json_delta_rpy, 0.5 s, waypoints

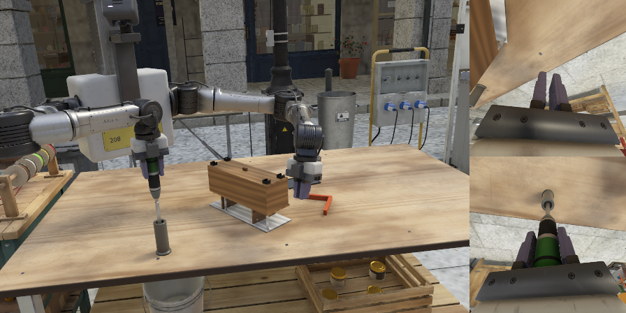R 344 -45 261, 0 0 -100, 17 99 0, 33. L 561 326 154, 5 -20 -98, 97 23 0, 9. Base. Camera 1365 -418 629, -80 51 -30, 56 83 -6

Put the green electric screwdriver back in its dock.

{"right": {"position": {"x": 0.9, "y": 1.2, "z": -60.9}, "grip": 0.01}, "left": {"position": {"x": 0.3, "y": 0.1, "z": 0.0}, "rotation": {"roll": 0.0, "pitch": -0.1, "yaw": 0.0}}}
